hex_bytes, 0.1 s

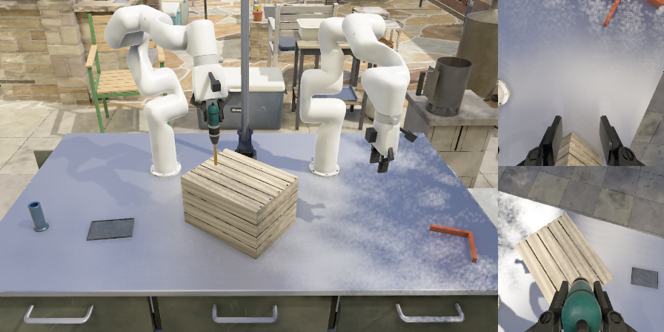R -109 580 1214, 13 90 -41, -95 -1 -30, 34. L 419 727 1183, 0 100 0, 18 0 -98, 50. Camera 976, 0 53 85, 100 0 0

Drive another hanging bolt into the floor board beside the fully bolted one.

800800800800800800FFF8008008008008008006F0
